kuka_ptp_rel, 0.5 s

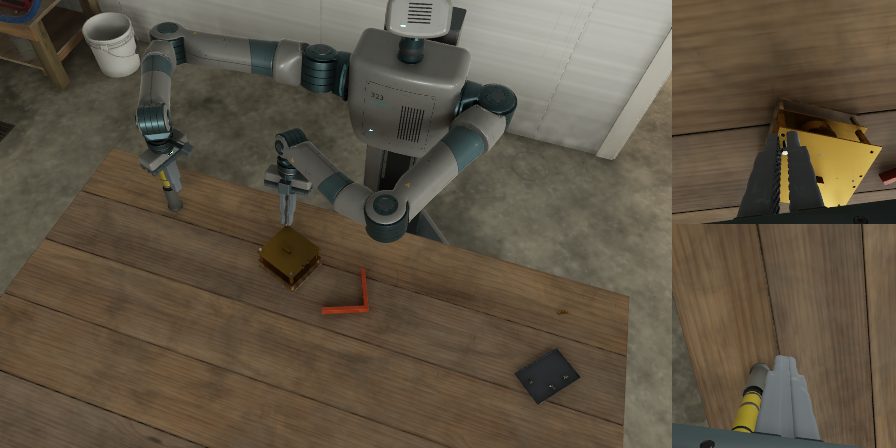R joints 104 86 -96 114 -86 97 -44, 442 -539 218, 0 0 -100, 95 -30 0, 0. L joints 84 -20 -96 103 70 -97 124, 380 -237 115, 28 1 -96, -3 100 0, 8. Torso joints 670. Base. Camera 1240 168 1468, -54 -16 -82, -32 95 2

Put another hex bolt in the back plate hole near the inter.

R: PTP_REL {A1 -0.01, A2 0.03, A3 0.00, A4 -0.02, A5 0.00, A6 -0.01, A7 -0.05}
R: GRIP(0.4)
L: PTP_REL {A1 -0.14, A2 0.00, A3 -0.19, A4 -0.07, A5 -0.16, A6 0.11, A7 -0.01}
L: GRIP(0.2)
